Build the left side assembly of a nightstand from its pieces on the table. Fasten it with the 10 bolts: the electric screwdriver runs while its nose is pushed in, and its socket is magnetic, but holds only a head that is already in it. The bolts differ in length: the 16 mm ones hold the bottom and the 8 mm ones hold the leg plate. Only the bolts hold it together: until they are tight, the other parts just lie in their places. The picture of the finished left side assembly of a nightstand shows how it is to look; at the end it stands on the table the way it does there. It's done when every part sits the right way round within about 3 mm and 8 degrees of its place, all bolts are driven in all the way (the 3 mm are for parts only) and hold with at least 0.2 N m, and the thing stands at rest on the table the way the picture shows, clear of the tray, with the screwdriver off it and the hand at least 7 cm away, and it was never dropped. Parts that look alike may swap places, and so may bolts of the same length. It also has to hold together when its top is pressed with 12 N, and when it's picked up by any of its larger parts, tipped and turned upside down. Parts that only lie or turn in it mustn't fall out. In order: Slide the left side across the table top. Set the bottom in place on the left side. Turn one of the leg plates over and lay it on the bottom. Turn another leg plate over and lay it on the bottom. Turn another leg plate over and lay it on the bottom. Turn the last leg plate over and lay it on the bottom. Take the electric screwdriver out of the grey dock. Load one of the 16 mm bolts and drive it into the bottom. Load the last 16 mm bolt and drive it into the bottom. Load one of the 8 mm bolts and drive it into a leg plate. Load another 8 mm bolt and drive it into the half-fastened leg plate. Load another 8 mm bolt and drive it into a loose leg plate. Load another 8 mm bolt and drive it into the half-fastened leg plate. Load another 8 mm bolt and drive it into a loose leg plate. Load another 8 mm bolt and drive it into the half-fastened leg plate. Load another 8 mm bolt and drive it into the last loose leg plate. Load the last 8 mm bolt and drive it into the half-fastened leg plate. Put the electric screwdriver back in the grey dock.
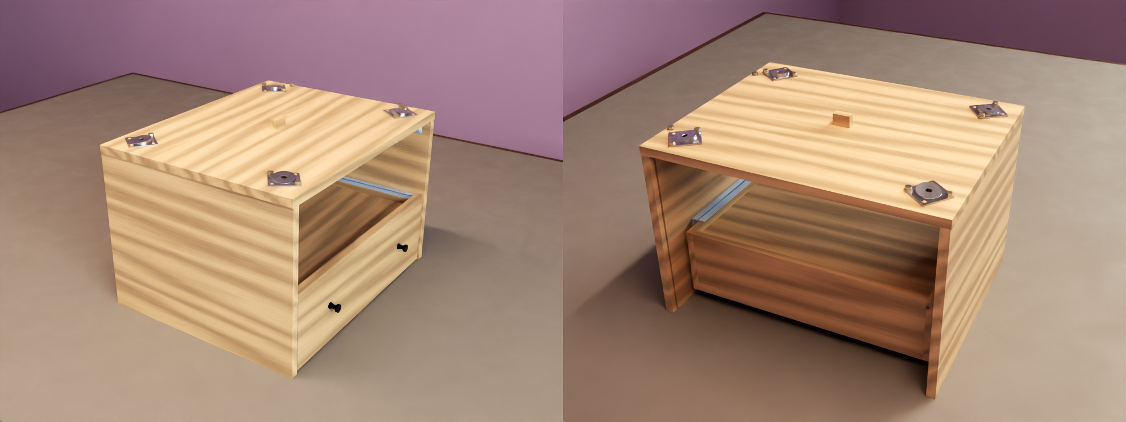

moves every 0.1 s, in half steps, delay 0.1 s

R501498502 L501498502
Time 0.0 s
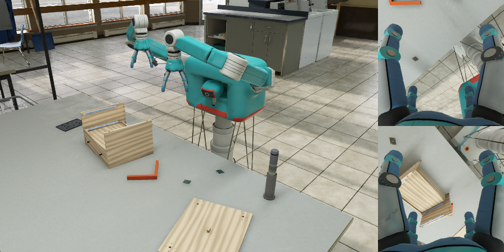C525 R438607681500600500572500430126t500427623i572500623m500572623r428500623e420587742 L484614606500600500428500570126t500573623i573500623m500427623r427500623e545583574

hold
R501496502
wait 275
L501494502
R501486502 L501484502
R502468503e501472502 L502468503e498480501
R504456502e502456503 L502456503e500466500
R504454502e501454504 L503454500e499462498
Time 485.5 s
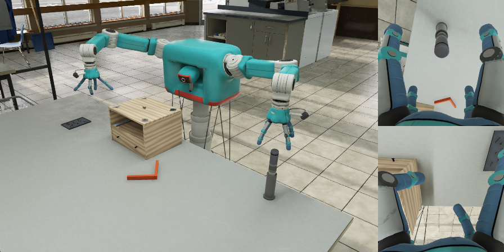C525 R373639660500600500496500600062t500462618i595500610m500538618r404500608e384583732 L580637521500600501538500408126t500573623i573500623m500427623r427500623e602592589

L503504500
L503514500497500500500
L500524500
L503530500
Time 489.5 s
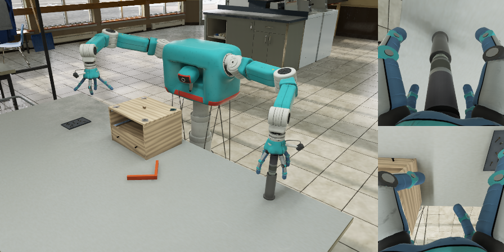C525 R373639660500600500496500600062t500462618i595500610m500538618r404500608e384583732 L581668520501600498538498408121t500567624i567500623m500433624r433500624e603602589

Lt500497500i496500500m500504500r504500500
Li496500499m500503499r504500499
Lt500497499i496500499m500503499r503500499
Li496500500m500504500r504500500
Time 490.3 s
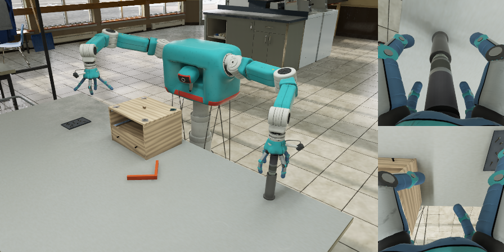C525 R373639660500600500496500600062t500462618i595500610m500538618r404500608e384583732 L581668520501600498538498408103t500560623i556500623m500443623r444500623e603602589

Lt500497500i495500500m500505500r505500500
Lt500497500i495500500m500505500r505500500
Lt500496500i495500500m500505500r505500500
Lt500496500i495500500m500505500r505500500
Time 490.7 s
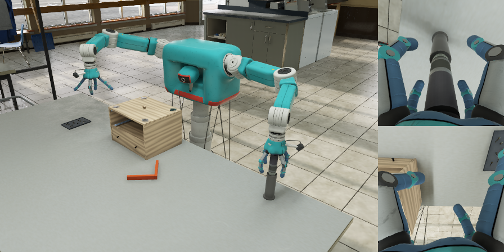C525 R373639660500600500496500600062t500462618i595500610m500538618r404500608e384583732 L581668520501600498538498408091t500555623i550500623m500450623r450500623e603602589

Lt500496500i495500500m500505500r505500500
Lt500496500i495500500m500505500r505500500
Lt500496500i495500500m500505500r505500500
Lt500496500i495500500m500505500r505500500
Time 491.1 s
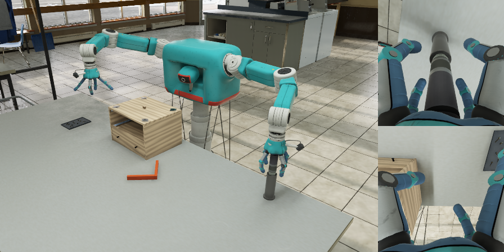C525 R373639660500600500496500600062t500462618i595500610m500538618r404500608e384583732 L581668520501600498539498408081t500549623i544500623m500455623r456500623e603602589

Lt500496500i495500500m500505500r505500500
Lt500495500i495500500m500505500r505500500
Lt500495500i495500500m500505500r505500500
Lt500495500i495500500m500505500r505500500
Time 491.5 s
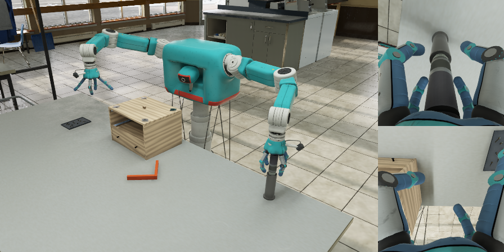C525 R373639660500600500496500600062t500462618i595500610m500538618r404500608e384583732 L581668520501600498539498408070t500544623i539500623m500461623r461500623e603602589

Lt500495500i495500500m500505500r505500500
Lt500495500i495500500m500505500r505500500
Lt500495500i495500500m500505500r505500500
Lt500495500i495500500m500505500r505500500
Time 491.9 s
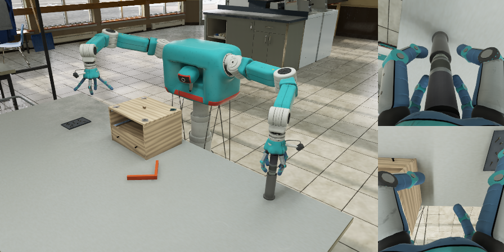C525 R373639660500600500496500600062t500462618i595500610m500538618r404500608e384583732 L581668520501600498539498408058t500538623i533500623m500466623r467500623e603602589

Lt500495500i495500500m500505500r505500500
Lt500495500i495500500m500505500r505500500
Lt500495500i495500500m500505500r505500500
Lt500495500i495500500m500505500r505500500
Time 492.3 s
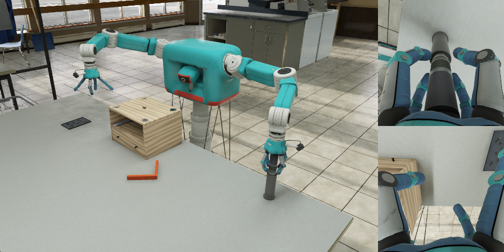C525 R373639660500600500496500600062t500462618i595500610m500538618r404500608e384583732 L581668520501600498539498408048t500533623i528500623m500471623r472500623e603602589

Lt500495500i495500500m500505500r505500500
Lt500495500i495500500m500505500r505500500
Lt500495500i495500500m500505500r505500500
Lt500495500i495500500m500505500r505500500
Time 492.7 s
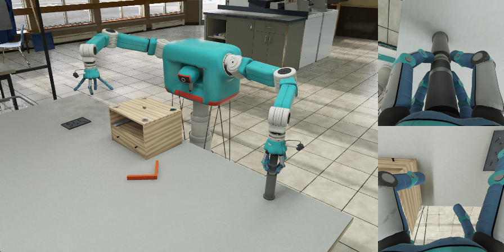C525 R373639660500600500496500600062t500462618i595500610m500538618r404500608e384583732 L581668520501600498539498408036t500526623i523500623m500477623r477500623e603602589

Lt500495500i495500500m500500499r501500500
Lt500495500i499500500
Lt500495500i500500499m500500499
Lt500495500
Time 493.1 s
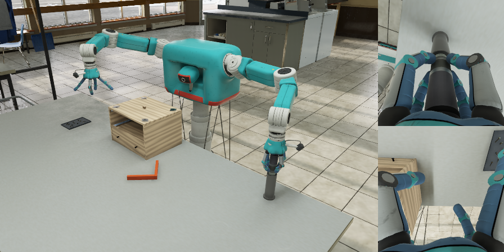C525 R373639660500600500496500600062t500462618i595500610m500538618r404500608e384583732 L581668520501600498539498408029t500520623i520500624m500477623r478500624e603602589

L501516502t500497499i493500498m500505499r507500498
L501520502t500487493i477500489m500521491r522500489
L501522502t500477485i466500477m500533479r534500477
L501524502t500474481i462500470m500537473r538500471
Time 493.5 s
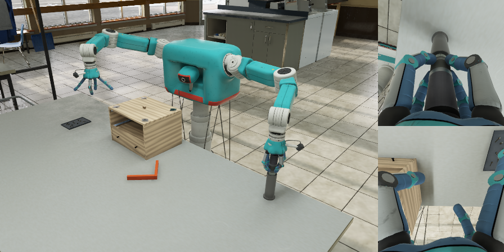C525 R373639660500600500496500600062t500462618i595500610m500538618r404500608e384583732 L581669520501600498539498408025t500517623i518500623m500479623r480500623e603602589

L501526502t500475482i463500471
hold
hold
L501526502m500535474
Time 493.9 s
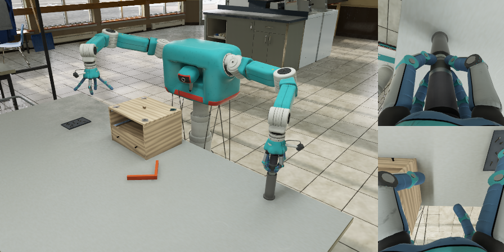C525 R373639661500600499496501600062t500462618i595500610m500538618r404500608e384583732 L581669520501600498539498408023t500516622i518500623m500480622r481500623e603603589

hold
hold
L501528502
hold
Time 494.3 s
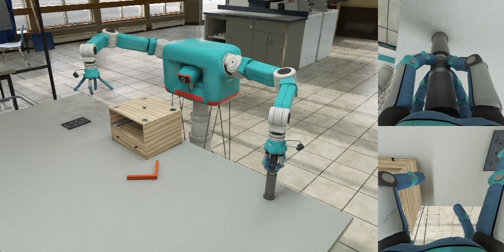C525 R373639661500600499496501600062t500462618i595500610m500538618r404500608e384583732 L581669520501600498539498408023t500516622i518500623m500480622r481500623e603603589

L501526502
hold
hold
hold
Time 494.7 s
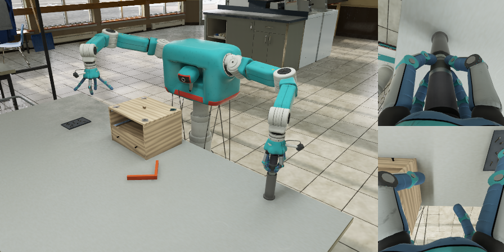C525 R373639661500600499496501600062t500462618i595500610m500538618r404500608e384583732 L581669520501600498539498408023t500516622i518500623m500480622r481500623e603603589

hold
hold
hold
Le500524500
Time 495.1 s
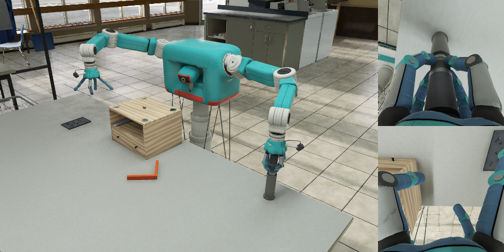C525 R373639661500600499496501600062t500462618i595500610m500538618r404500608e384583732 L581669520501600498539498408023t500516622i518500623m500480622r481500623e603603589

Re500500500
Le499516498
Re500492500
Le499516498
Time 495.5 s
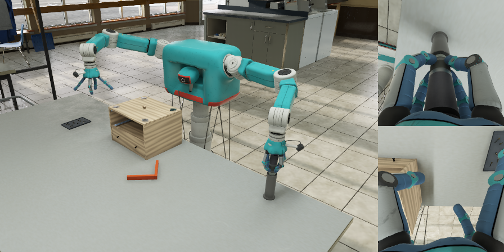C525 R373638660500600499496501600062t500462618i595500610m500538618r404500608e384583732 L581669520501600498539498408023t500516622i518500623m500480622r481500623e603604589

Re500494500
hold
hold
hold
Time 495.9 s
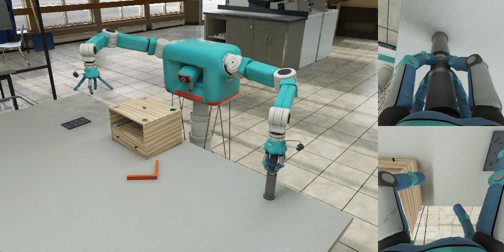C525 R373638660500600499496501600062t500462618i595500610m500538618r404500608e384583732 L581669520501600498539498408023t500516622i518500623m500480622r481500623e603603589

hold
hold
hold
hold
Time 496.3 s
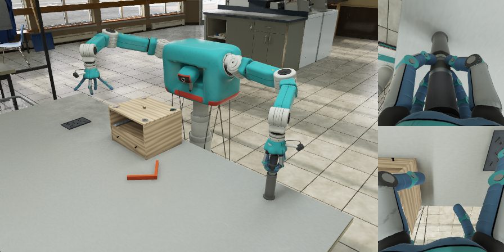C525 R373639661500600500496500600062t500462618i595500610m500538618r404500608e384583732 L581669520501600498539498408023t500517622i518500623m500480622r481500623e603603589

hold
hold
hold
hold
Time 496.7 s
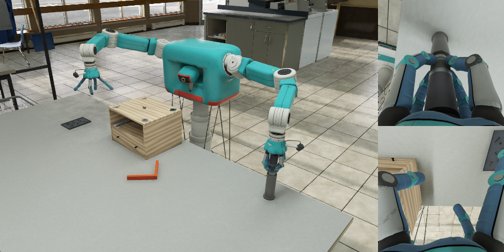C525 R373639661500600499496501600062t500462618i595500610m500538618r404500608e384583732 L581669520501600498539498408023t500517622i518500623m500480622r481500623e603603589

hold
hold
hold
hold
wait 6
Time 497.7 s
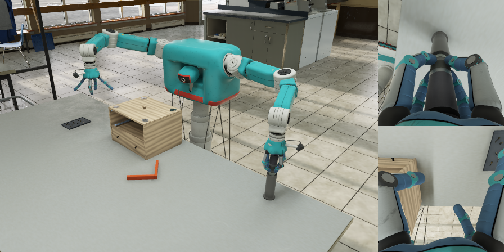C525 R373639661500600499496501600062t500462618i595500610m500538618r404500608e384583732 L581669520501600498539498408023t500517622i518500623m500480622r481500623e603603589

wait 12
R500496497 L501520502
R500496500 L501512502
R497496502 L501494502
R495496506 L501472502
R492496510500498500500 L501444502
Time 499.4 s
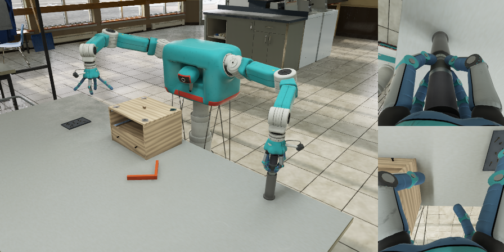C525 R373639661500600500496500600062t500462618i595500610m500538618r404500608e384583732 L581669520501600498539498408023t500517622i518500623m500480622r481500623e603603589

R491496516 L501424502
R494498512 L501422502
R496498505 L501424502
L498426504
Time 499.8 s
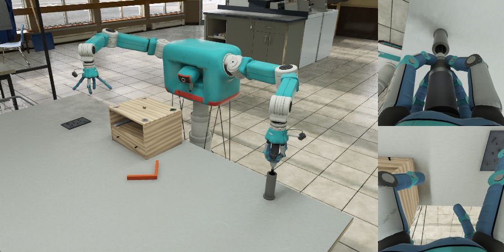C525 R371639663500600500495500600062t500462618i595500610m500538618r404500608e384583734 L581656520501600499538498408023t500517622i518500623m500480622r481500623e604598590

L493428507
L480436516500502500500
L467444526500506500500
L451450534501508502500
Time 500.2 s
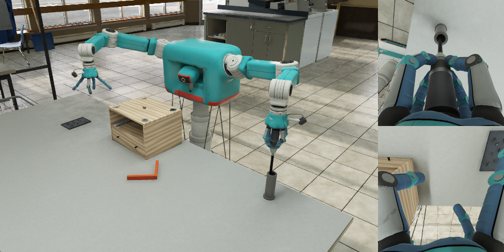C525 R371639663500600500495500600062t500462618i595500610m500538618r404500608e384583734 L579641522501600499538498407023t500517622i518500623m500480622r481500623e604593590

L443452540501508502500
L438454543503510500500
L438454543503510500500
L435456543500510500500
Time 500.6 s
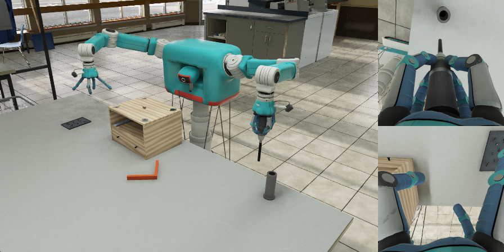C525 R371639663500600500495500600062t500462618i595500610m500538618r404500608e384583734 L567632530501600499532499405023t500517622i518500623m500480622r481500623e604590591

L436456542500510500500
L436456542501510502500
L438458543501510502500
L438458543503510500500
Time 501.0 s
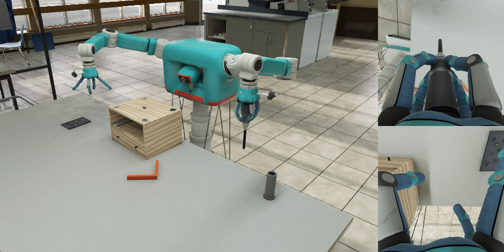C525 R371639663500600500495500600062t500462618i595500610m500538618r404500608e384583734 L555624538501600500525499403023t500517622i518500623m500480622r481500623e601589589

L436456545503510500500e467488484
L436456545500510500500e469474490
L436456545500510500500e467470491
L436456545501510502500e462472490
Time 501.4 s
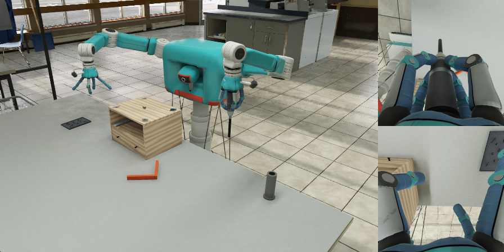C525 R371639663500600500495500600062t500462618i595500610m500538618r404500608e384583734 L540615547501600501518501402023t500517622i518500623m500480622r481500623e595586586

L436456542501508502500e461466493
L443460540503508500500e461466496
R500496503 L449464535501506502500e466466500
L465474527
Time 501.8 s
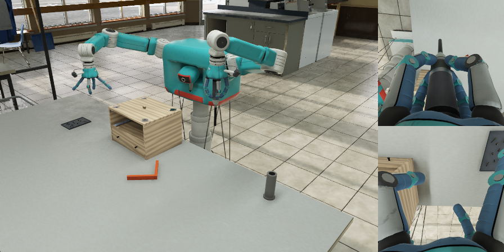C525 R371639663500600500495500600062t500462618i595500610m500538618r404500608e384583734 L525606557501600501510501401023t500517622i518500623m500480622r481500623e586579585

L478480518500502500500e484482501
L490488510
hold
hold
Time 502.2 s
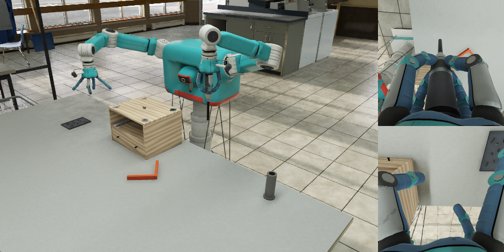C525 R370639663500600500495500600062t500462618i595500610m500538618r404500608e384583734 L519603561501600501508501400023t500517622i518500623m500480622r481500623e582575585

hold
hold
hold
hold
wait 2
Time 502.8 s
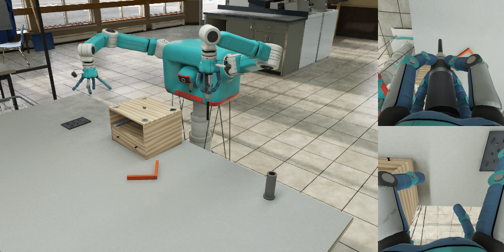C525 R370639663500600500495500600062t500462618i595500610m500538618r404500608e384583734 L519603561501600501508501400023t500517622i518500623m500480622r481500623e582575585

hold
hold
hold
hold
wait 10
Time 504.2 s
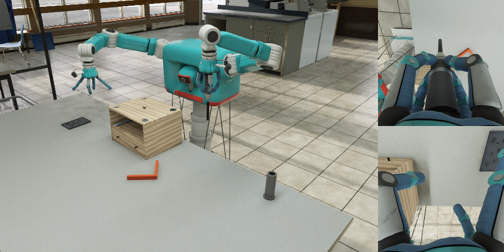C525 R370639663500600500495500600062t500462618i595500610m500538618r404500608e384583734 L519603561501600501508501400023t500517622i518500623m500480622r481500623e582575585

hold
hold
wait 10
B499500499
R500496507 L497494502 B493500492
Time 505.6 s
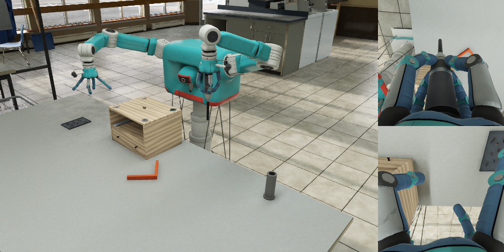C525 R370639663500600500495500600062t500462618i595500610m500538618r404500608e384583734 L519603561501600501508501400023t500517622i518500623m500480622r481500623e582575585

R496496522500504500500 L481494504500504500500 B483500479
R491494550500510500500 L461492507498508501500 B471501461
R485494575500512500500 L439490514498512501500 B459502443
R484496585500514500500 L426492518500514500500 B450501430
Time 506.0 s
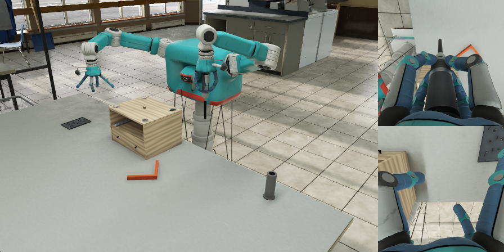C525 R373639677500600500502500600062t500462618i595500610m500538618r404500608e390583749 L514603566501600502502502400023t500517622i518500623m500480622r481500623e578575586

R486496578500514500500 L431494520500514500500 B444501421
R491496566500512500500 L442498519498512501500 B440501411
R497496555500508500500 L453498520499510501500 B439500408
R501496537500504500500 L471494516 B442498409
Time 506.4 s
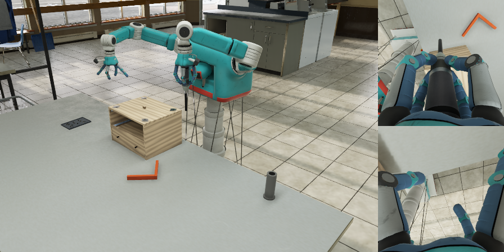C525 R387639734500600500529500596062t500462618i595500610m500538618r404500608e419582799 L493603589501600501475502403023t500517622i518500623m500480622r481500623e561575594

R501498517 L488496508 B447496412
R497498500 L500496500 B455495418
R494498481502498501500 L516496492500498500500 B466494428
R490498460502494501500 L529498481500494500500 B478492442
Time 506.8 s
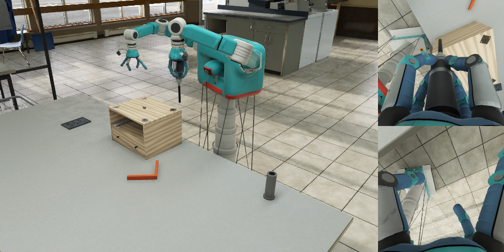C525 R411639776500600500546500589062t500462618i595500610m500538618r404500608e455582833 L488602613501600501457501410023t500517622i517500623m500480622r481500623e554575604

R487498442501490498500 L541500469500490500500 B490492455
R486498438501488498500e476496451 L545498466500488500500 B499491465
R486498447500490500500 L541496472501490498500 B502491471
R490496463499494502500 L533496481501494498500 B502490470
